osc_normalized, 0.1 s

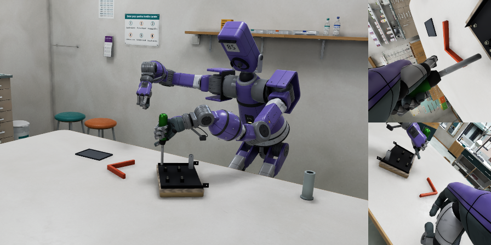R 499 -330 964, 0 0 -100, 87 49 1, 6, tips 18 32 106, 18 62 108, 7 43 74, -10 40 66. L 782 -7 933, 94 -6 -34, 10 99 10, 0, tips 65 -95 79, 21 -31 72, 5 -28 60, -10 -25 54. Base. Camera 1763 924 1324, -76 -61 -23, -63 77 4

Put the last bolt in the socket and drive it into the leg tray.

[0.000, 0.000, 0.000, 0.000, 0.000, 0.000, 0.88, 0.000, 0.000, 0.000, 0.000, 0.000, 0.000, 0.000, 0.000, 0.000, 0.000, 0.000, 0.000, -0.004, -0.004, 0.000, 0.000, 0.000, 0.000, 1.00, 0.000, 0.000, 0.000, 0.000, 0.000, 0.000, 0.000, 0.000, 0.000, 0.000, 0.000, 0.000, 0.000, 0.000, 0.000]
